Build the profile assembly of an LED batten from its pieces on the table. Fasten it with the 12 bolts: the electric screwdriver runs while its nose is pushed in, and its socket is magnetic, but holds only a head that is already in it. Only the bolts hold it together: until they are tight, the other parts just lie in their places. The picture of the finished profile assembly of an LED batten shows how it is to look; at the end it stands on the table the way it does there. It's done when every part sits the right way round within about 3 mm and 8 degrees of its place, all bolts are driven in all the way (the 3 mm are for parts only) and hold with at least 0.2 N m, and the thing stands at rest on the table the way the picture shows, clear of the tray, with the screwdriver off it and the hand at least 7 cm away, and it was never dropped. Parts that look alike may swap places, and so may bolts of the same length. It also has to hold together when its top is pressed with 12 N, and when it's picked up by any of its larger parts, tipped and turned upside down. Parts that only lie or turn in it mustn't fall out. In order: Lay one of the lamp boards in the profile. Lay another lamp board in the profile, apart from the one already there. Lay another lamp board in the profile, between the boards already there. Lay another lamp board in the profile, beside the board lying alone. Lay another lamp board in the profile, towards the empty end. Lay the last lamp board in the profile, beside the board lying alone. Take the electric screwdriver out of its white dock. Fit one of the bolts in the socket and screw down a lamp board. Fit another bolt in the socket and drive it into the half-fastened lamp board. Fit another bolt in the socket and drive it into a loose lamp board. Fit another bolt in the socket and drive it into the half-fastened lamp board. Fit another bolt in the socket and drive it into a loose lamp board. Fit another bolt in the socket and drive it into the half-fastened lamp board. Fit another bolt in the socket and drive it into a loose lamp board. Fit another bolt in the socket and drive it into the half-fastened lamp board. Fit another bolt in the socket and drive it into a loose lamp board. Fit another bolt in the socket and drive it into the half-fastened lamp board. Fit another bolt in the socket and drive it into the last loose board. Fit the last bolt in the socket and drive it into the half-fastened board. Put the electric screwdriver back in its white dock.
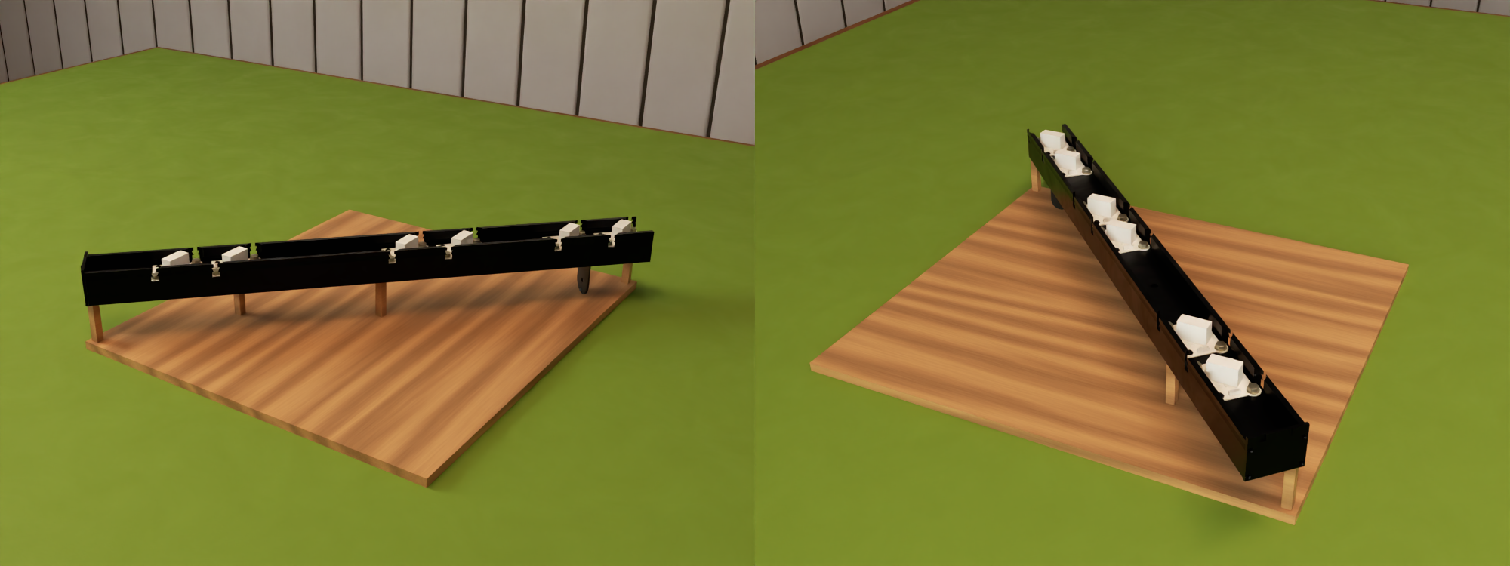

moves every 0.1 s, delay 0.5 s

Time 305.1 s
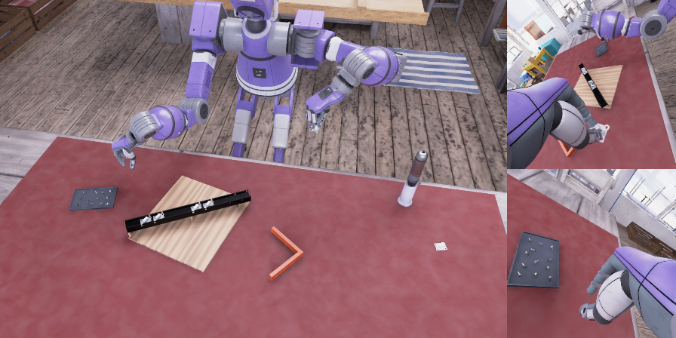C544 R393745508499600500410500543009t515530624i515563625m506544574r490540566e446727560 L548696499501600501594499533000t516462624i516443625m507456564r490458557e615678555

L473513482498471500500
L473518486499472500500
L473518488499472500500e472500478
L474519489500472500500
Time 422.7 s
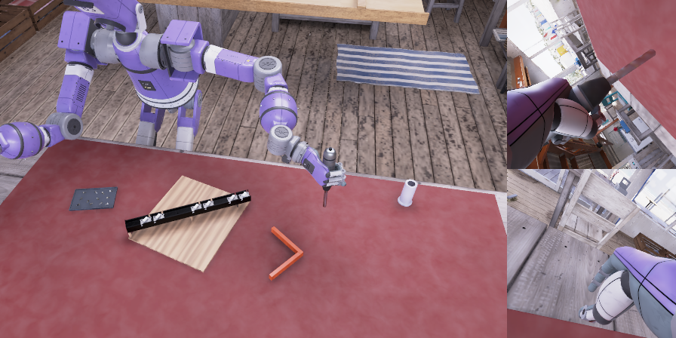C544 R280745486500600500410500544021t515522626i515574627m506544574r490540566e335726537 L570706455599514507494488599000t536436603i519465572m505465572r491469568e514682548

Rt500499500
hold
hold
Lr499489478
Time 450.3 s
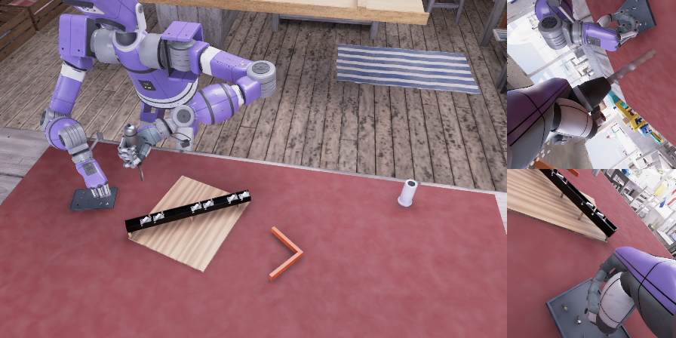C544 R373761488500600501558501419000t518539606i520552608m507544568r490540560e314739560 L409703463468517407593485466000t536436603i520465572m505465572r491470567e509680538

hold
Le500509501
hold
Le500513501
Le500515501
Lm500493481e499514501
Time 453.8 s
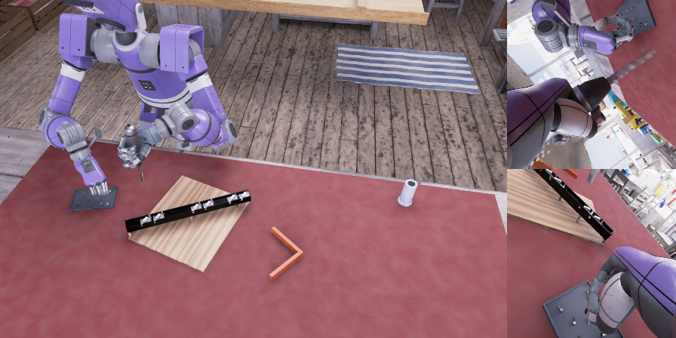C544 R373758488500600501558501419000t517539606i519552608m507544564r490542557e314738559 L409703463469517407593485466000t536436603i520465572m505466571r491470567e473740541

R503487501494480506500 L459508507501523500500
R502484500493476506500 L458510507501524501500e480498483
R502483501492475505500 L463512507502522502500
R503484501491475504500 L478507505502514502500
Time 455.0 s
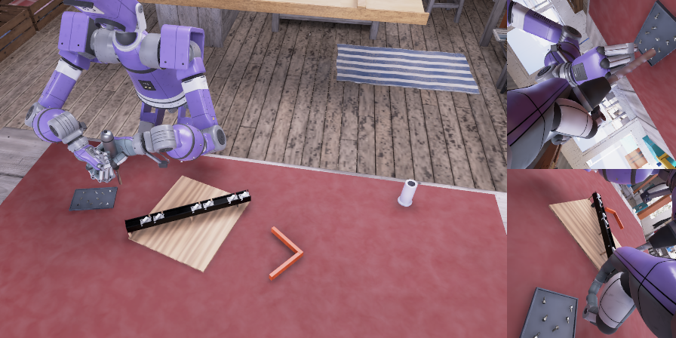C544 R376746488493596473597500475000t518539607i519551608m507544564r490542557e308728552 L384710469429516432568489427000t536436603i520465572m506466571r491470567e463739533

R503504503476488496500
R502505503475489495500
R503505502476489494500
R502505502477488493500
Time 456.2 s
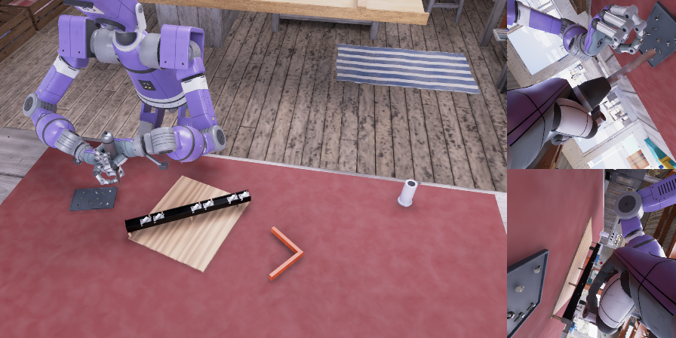C544 R383749488536531412593500538000t518539607i519551608m507544564r490542557e296734575 L384712468427516434566493425000t536436603i520465572m506466571r491470567e462740534

hold
Ri501495496 L500500500501500499500
Lm500493482
hold
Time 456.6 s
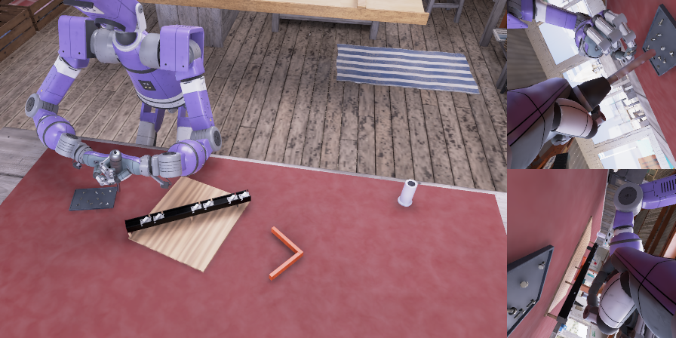C544 R383749487538526411592500539000t517539607i519551608m507544564r490542557e297735577 L385723467422512438563515424000t536436603i520465572m506466571r491470567e458745540

hold
hold
hold
hold
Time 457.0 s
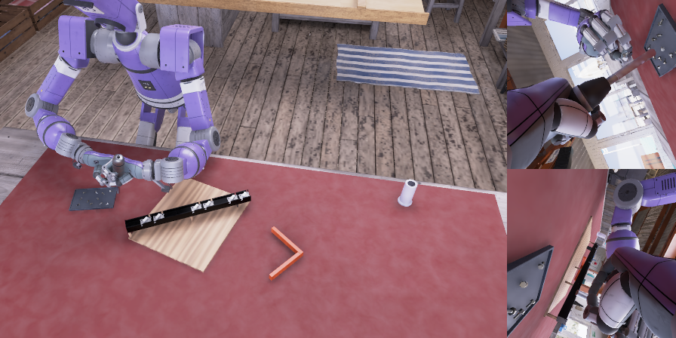C544 R383749487538526411592500540000t517539607i519551608m507544564r490542557e297735576 L385725466422511438563519425000t536436603i520465572m506466571r491470567e457746541

Lr500489480
hold
hold
hold
hold
hold
hold
Lr499489480
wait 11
Rt500503499
hold
hold
L500498501500500499500
L498495502499500497500
L495491504497499494500
L492484507493498491500
L489480509491497488500
L487478510491496486500
L486480511494496487500
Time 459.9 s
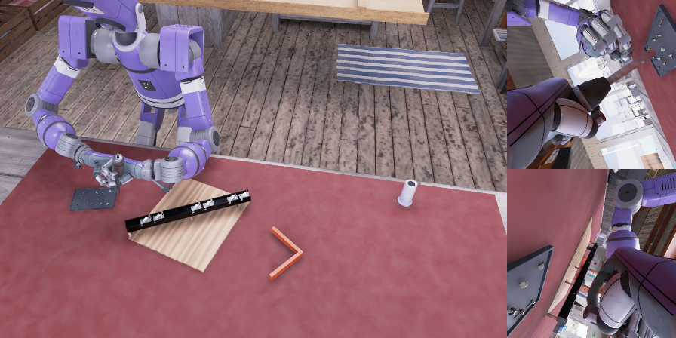C544 R383749487538526411592500540000t517539607i519551608m507544564r490542557e297735576 L385725466422511438563519425000t536436603i520465572m505466571r491470567e457746541

L486488511500493492500
L487496511506491497500
L491500508507494500500
L495501504505497501500
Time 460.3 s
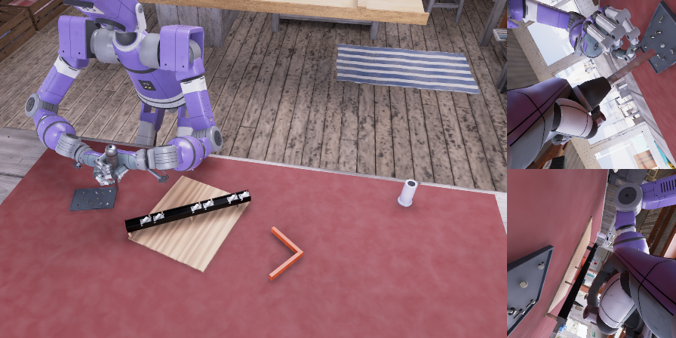C544 R383749487538526411592500540000t517539607i519551608m507544564r490542557e297735576 L382719469426514434567503426000t536436603i520465572m505466571r491470567e459744539

Lr498489480
L500500501
hold
hold
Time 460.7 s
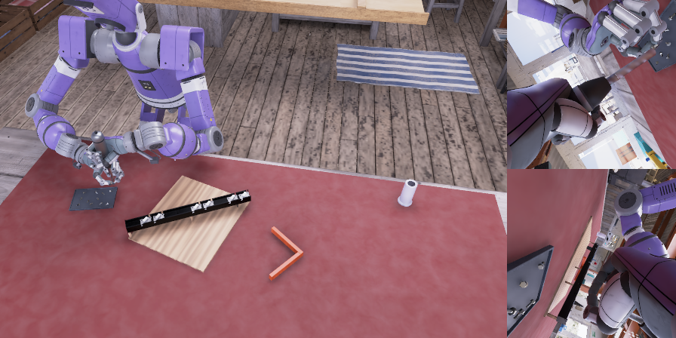C544 R383749487538526411592500540000t517539607i519551608m507544564r490542557e297735576 L376714473436522427574493433000t536436603i520465572m505466571r491470567e459743536

hold
hold
Lr499489480
hold
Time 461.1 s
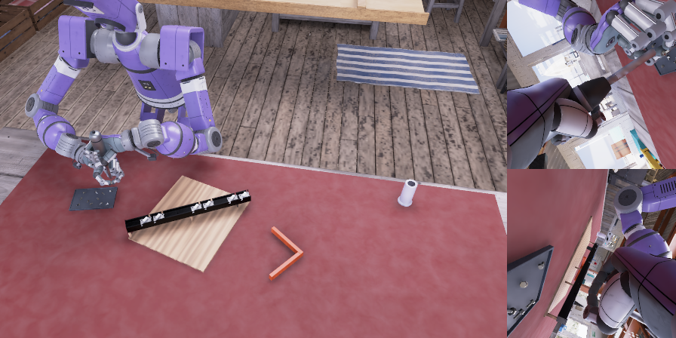C544 R383749487538526411592500540000t517539607i519551608m507544564r490542557e297735576 L375714474437524426576496435000t536436603i520465572m505466571r491470567e458744537

hold
hold
hold
hold
Lr500488481
hold
hold
hold
Li501492482
hold
hold
hold
hold
Li502492482r499489480
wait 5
L499500499501500498500
L497502496502501496500
L496503494503503494500
L496503494503503493500
L496504495502502494500
L497504498
L498503501
L498502501501500499500r498489481
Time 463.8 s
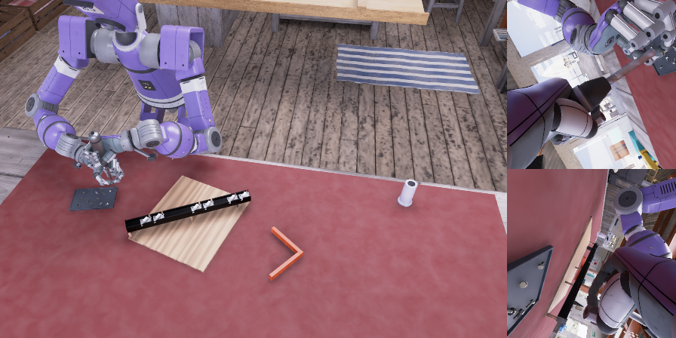C544 R383749487538526411592500540000t517539607i519551608m507544564r490542557e297735576 L374715473437526427575495434000t536436603i519465572m505466571r491470567e458743536

Rt501503499 L498501500
L498500500
R500499500
Rt501505497i501497499 L499500500
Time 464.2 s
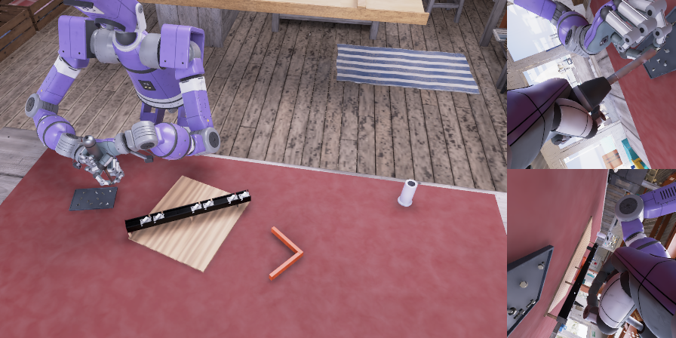C544 R383749487538526411592500540000t517539607i519551608m507544564r490542557e297735576 L372717471437532429572491432000t536436603i519465572m505466571r491470567e457740531

Rt500505497 L498501500r499488481
hold
L499501500
L501500500
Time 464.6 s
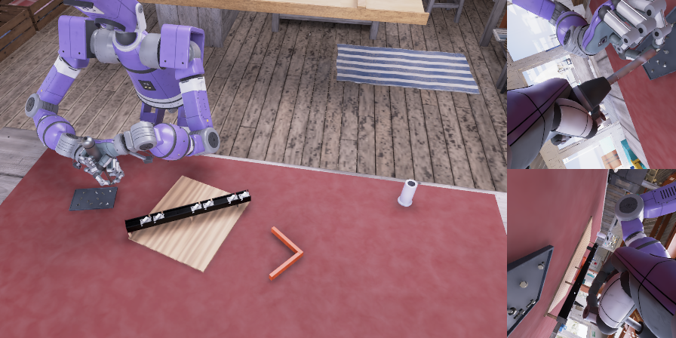C544 R383749487538526411592500540000t518538607i519550607m507544564r490542557e297735576 L371718471437533429572491432000t536436603i519465572m505466571r491470567e457740532

L502500500
hold
L501500501r499488481
L501499502
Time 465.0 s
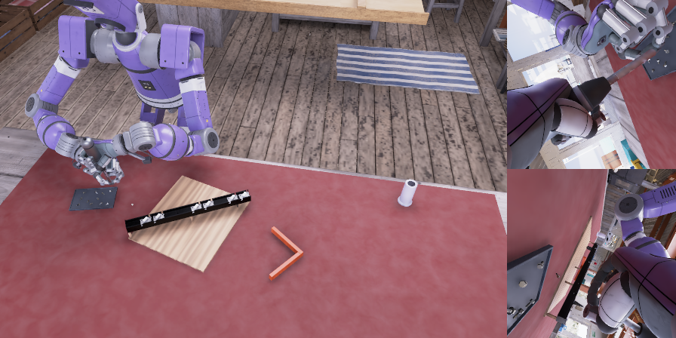C544 R383748487538526411592500540000t518540606i520550607m507544564r490542557e297735576 L371719471437533429572491432000t536436603i519465572m505466571r491470567e456740532

L500499503
L498500502
L498500500
L498500498
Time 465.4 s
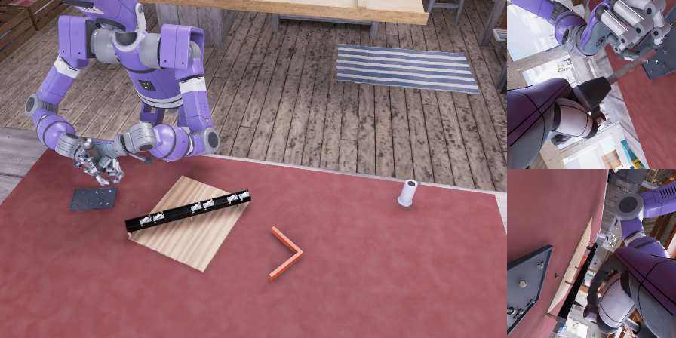C544 R383748487538526411592500540000t517540606i520550607m507544564r490542557e297735576 L371719471437533429572491432000t536436603i519465572m505466571r491470567e456740532

Lr500488481
L501500500
L502499501
hold
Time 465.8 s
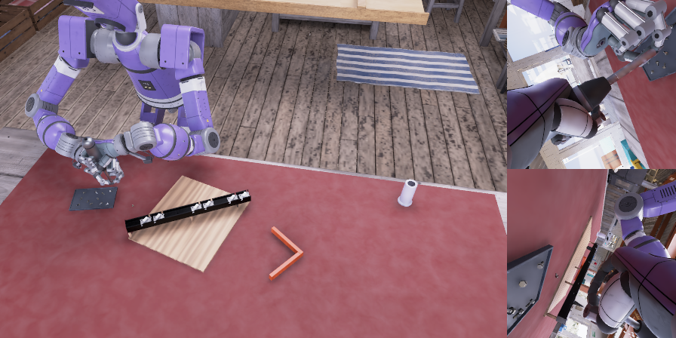C544 R383749487538526411592500540000t517540606i520550607m507544564r490542557e297735576 L371719472437533429572491432000t536436603i519465572m505466571r491470567e457741532

L500497500
L500496499m500492483
L500495499
L500494500r499489481
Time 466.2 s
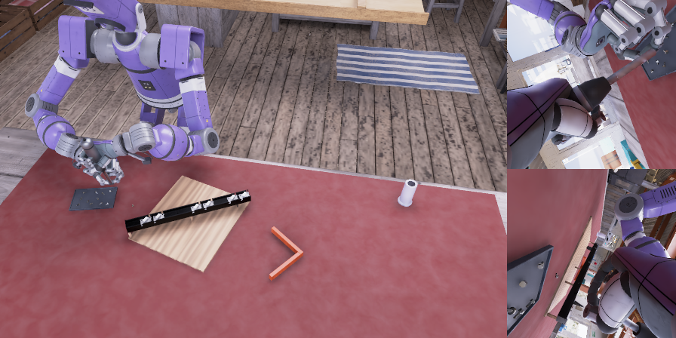C544 R383749487538526411592500540000t517540606i520550607m507544564r490542557e297735576 L371719471437533430572491431000t536436603i519465572m505466571r491470567e456740532

L500493500
L500493500
L500494499
hold
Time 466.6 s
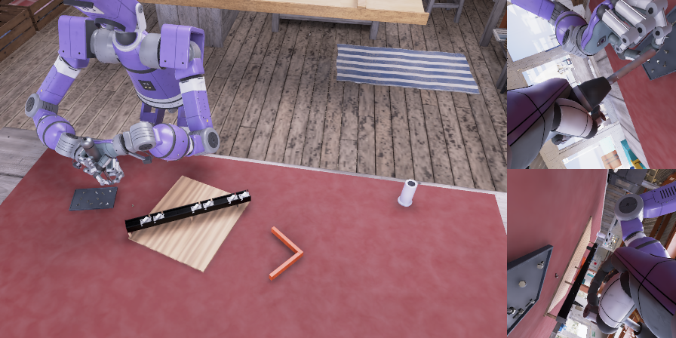C544 R383748487538526411592500540000t517540606i520550607m507544564r490542557e297735576 L371718471437533429572491432000t536436603i520465572m505466571r491470567e456740531

hold
hold
hold
hold
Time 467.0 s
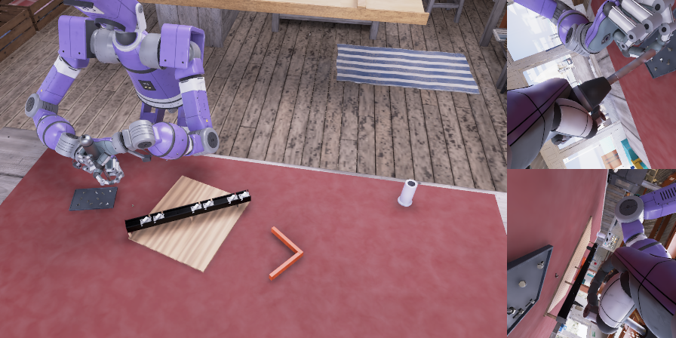C544 R383748487538526411592500540000t517540606i520550607m507544564r490542557e297735576 L371716471437533429572491432000t536436603i520465572m505466571r491470567e456739530

hold
Lr499489481
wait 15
Lm501493482
hold
Lr498489481
hold
hold
hold
Li503492482
Lr499488481
hold
Li502492482
Lm500492483
hold
hold
hold
hold
Lr499488481
hold
hold
hold
hold
hold
hold
hold
hold
hold
Li501492482m500493482
hold
hold
hold
Lt497490494
hold
hold
hold
Li502492482
hold
Lr500488481
hold
hold
hold
hold
hold
Lr499488481
hold
hold
hold
hold
Lm500492483
hold
hold
hold
hold
Lr498489481
hold
hold
hold
Li503492482
hold
Lr499488481
Lt498490493
hold
hold
Lr499488481
Li502492482
hold
hold
Lt497491494
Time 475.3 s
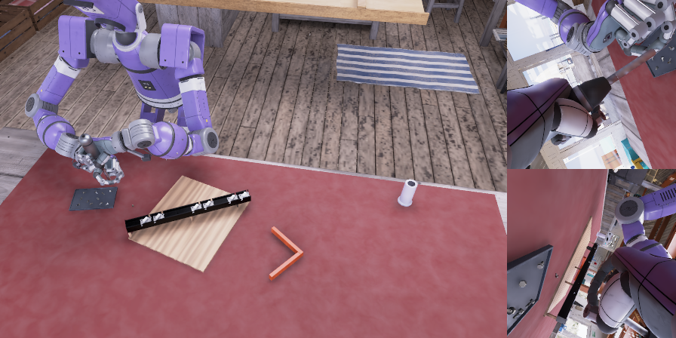C544 R383748487538526411592500540000t517540606i520550607m507544564r490542557e297735576 L371715471437533429572491432000t536436603i519465572m505466571r491470567e456739530

hold
Lt497491495
hold
hold
hold
hold
hold
hold
Li501492482
hold
hold
hold
hold
Lr500488481
hold
hold
hold
hold
Li502492483
Lr499488481
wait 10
Lr498489481
Lm501493482
hold
hold
hold
hold
Lr499488481
Lt497490494
hold
Lm500493482
hold
hold
Li503492482
hold
hold
Lr500488481
Lt498490493
Li502492482
hold
hold
Lr499488481
hold
hold
hold
hold
hold
Lr498488481
Lt497491495m500492483
hold
hold
hold
hold
Li501492482
hold
Lr499488481
Lt497490494
hold
hold
R499500501m500500501 L500497501
R496501504t500500499i499502499m500499504r500499503 L501492501
R494500506503500501500t500496500i499507501m500499507r500498506 L507488501e500498497
R495497506510500504500t500494501i499510501m500500509r500498507 L521487501i502492482
R500495502517500507500t500495501i499508501m500499504r500499506 L535488503
R511495494522500510500i499504500m500500503r500500503 L544491504
R519495488526501512500t500499500 L549494505t497490493
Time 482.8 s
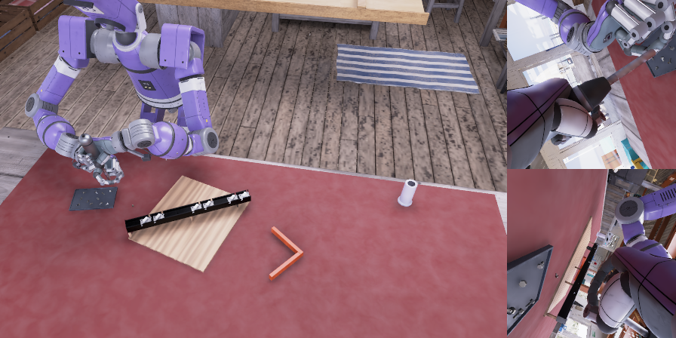C544 R383749487538526411592500540000t517540606i520550607m507544564r490542557e297735577 L371715471437533429572491432000t536436603i519465572m505466571r491470567e456739529

R521496485528502512500 L552494506
R520498485528502512500 L551493507
R518502487527501511500 L549493506r500488481e526496515
R517505487527501511500 L550493506
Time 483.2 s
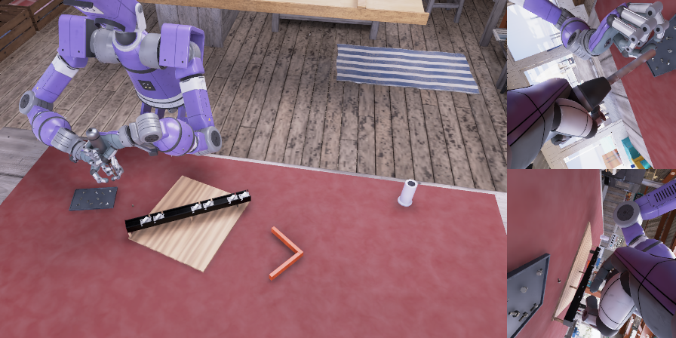C544 R382748490536540416592499540001t517535607i519559608m507543573r490540565e294730574 L379710472437533429573491432000t536436603i519465572m505466571r491470567e461737529

R516511488527501511500 L549493505
R515515489526502511500 L550493504
R512517490525502511500 L551493505
R509516492522501510500 L549493506r499488481
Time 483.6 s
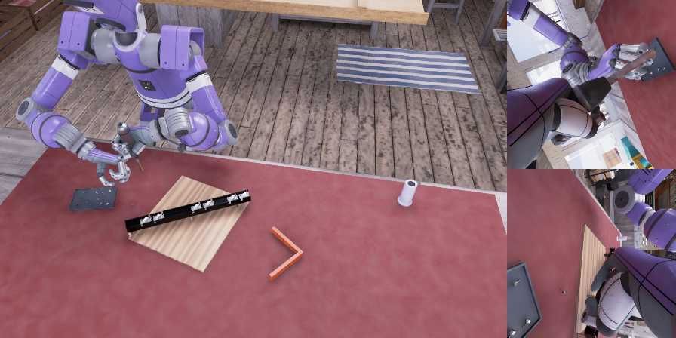C544 R390748485525575439593500538003t517534607i518560608m507543574r490540566e304724551 L401707474437533429573491432000t536435602i519465572m505466571r491470567e475736536

R506511495516501507500 L548494506
R503507497509501504500 L541495505i503492483
L529496503t498491495
L516497501
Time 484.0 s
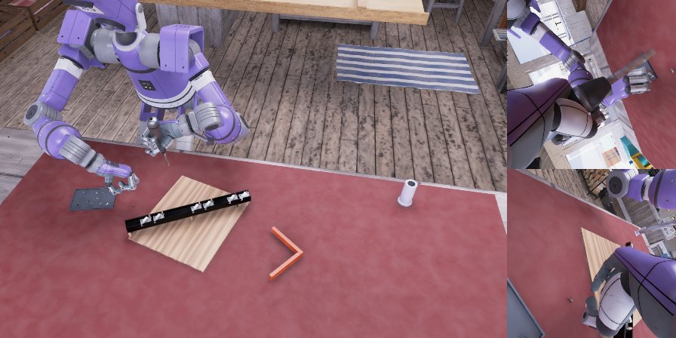C544 R396754480510596475593500536003t517534607i518560608m507543574r490540566e322716534 L423704477437533429572491432000t536435602i519465572m505466571r491470567e486733542

L507499500
hold
hold
hold
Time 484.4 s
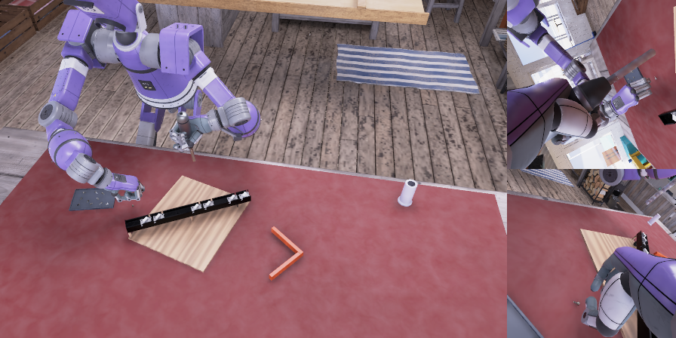C544 R399759479499600500593501536003t517534607i518560608m507543574r490540566e338710528 L444701479437532429572491432000t536435602i520465572m505466571r491470567e493730548

Lt497490494
Li502492482
hold
Lr498488481
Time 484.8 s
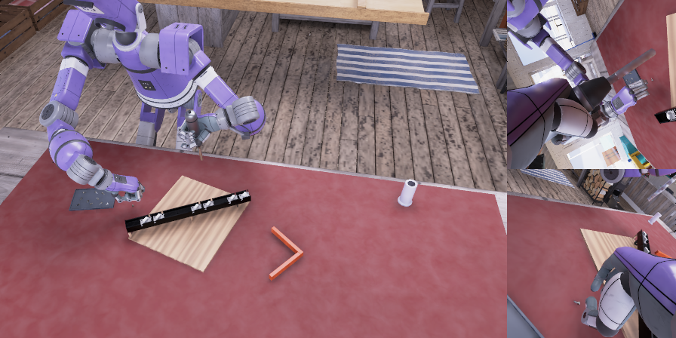C544 R399759479499600500594501535003t517534607i518560608m507543574r490540566e338710528 L448701480437533429572491432000t537436603i520465572m505466571r491470567e494729548

hold
Lt497490493
hold
hold
hold
hold
Lr499488481
hold
hold
hold
hold
hold
hold
hold
hold
Lt497491495
Li501492483
hold
hold
hold
hold
hold
Li502492482
hold
hold
hold
Lt497490494
hold
Lr500488482
hold
Lt498490493
hold
hold
Li503492483
Lr499488482
hold
hold
hold
hold
hold
Li502492482r498488481
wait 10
Lr499488482
R500502501
R499504501500499500500 Lt497491495
R499505501500498500500
R500506501500498500500 Li501492483
R500506502500498500500
R499505502500498500500
R499505502500498500500
